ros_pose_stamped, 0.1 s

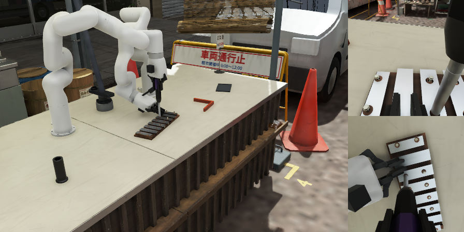R 384 60 202, 0 0 -100, 100 -4 0, 28. L 359 91 41, 90 24 -37, 26 -97 0, 13. Camera 1492 -1143 757, -58 70 -41, 78 63 -3
right_pose: {position: {x: 0.3841, y: 0.0605, z: 0.2018}, orientation: {x: 0.722, y: 0.692, z: 0.002, w: 0.001}}
right_gripper: {position: 0.0284}
left_pose: {position: {x: 0.3592, y: 0.0913, z: 0.0413}, orientation: {x: -0.821, y: -0.110, z: -0.555, w: 0.073}}
left_gripper: {position: 0.0130}

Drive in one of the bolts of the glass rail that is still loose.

right_pose: {position: {x: 0.3841, y: 0.0605, z: 0.1962}, orientation: {x: 0.722, y: 0.692, z: 0.003, w: 0.001}}
right_gripper: {position: 0.0000}
left_pose: {position: {x: 0.3584, y: 0.0925, z: 0.0336}, orientation: {x: -0.827, y: -0.109, z: -0.547, w: 0.071}}
